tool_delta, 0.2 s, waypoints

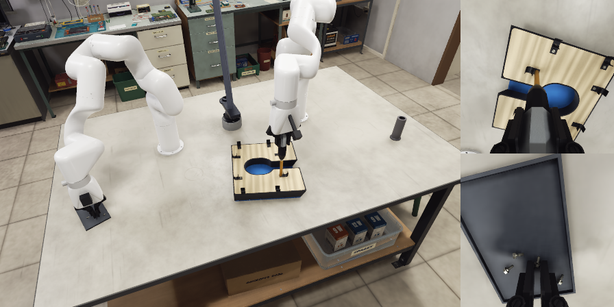R -561 893 769, 3 100 -4, 90 0 43, 7. L 151 698 906, 0 100 1, -95 0 -32, 29. Camera 923, -4 64 77, 100 6 0

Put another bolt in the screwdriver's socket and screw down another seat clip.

R501500497500500500501 L500499504499500500472
